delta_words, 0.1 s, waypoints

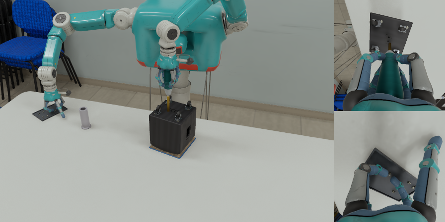R -586 925 1428, -1 100 -1, -74 -1 -67, 11, tips 0 -13 111, 92 0 112, 0 12 111, -93 0 111. L -1 629 1166, 0 100 -1, 45 -1 -89, 26, tips 0 20 122, 20 0 122, 0 -20 122, -21 0 122. Base. Camera 1693, -1 55 84, 100 1 0

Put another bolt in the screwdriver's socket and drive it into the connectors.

R down 3 open 1t500500500i504500496m500501500r498500498 L down 5 tipaway 0 close 15t500470480i458504464m502539469r540504466 B499500500
